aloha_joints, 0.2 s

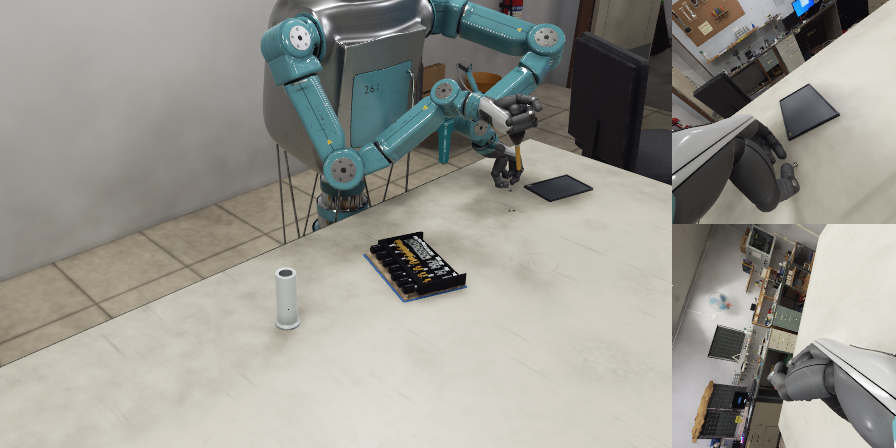R joints 37 -2 -47 111 -39 -63 164, 576 37 317, 73 62 28, 67 -61 -42, 0, tips 36 63 103, 20 34 72, 6 34 71. L joints 91 26 -124 117 60 -101 -168, 388 224 9, 17 3 -98, -4 -100 -4, 2, tips 18 -34 106, 18 -60 108, 6 -44 74. Torso joints 261. Base. Camera 1350 -1232 823, -65 58 -48, 67 75 0
[1.583, 0.461, -2.169, 2.049, 1.047, -1.769, -2.930, 0.02, 0.018, -0.034, 0.106, 0.018, -0.060, 0.108, 0.006, -0.044, 0.074, 0.643, -0.037, -0.827, 1.931, -0.684, -1.100, 2.862, 0.00, 0.036, 0.063, 0.103, 0.020, 0.034, 0.072, 0.006, 0.034, 0.071, 0.261, 0.000, 0.000, 0.000]

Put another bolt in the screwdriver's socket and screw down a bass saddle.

[1.567, 0.450, -2.174, 2.027, 1.034, -1.757, -2.929, 0.02, 0.018, -0.034, 0.106, 0.019, -0.060, 0.108, 0.006, -0.044, 0.074, 0.645, -0.037, -0.826, 1.934, -0.676, -1.106, 2.855, 0.00, 0.034, 0.065, 0.101, 0.021, 0.044, 0.056, 0.006, 0.045, 0.057, 0.261, 0.000, 0.000, 0.000]
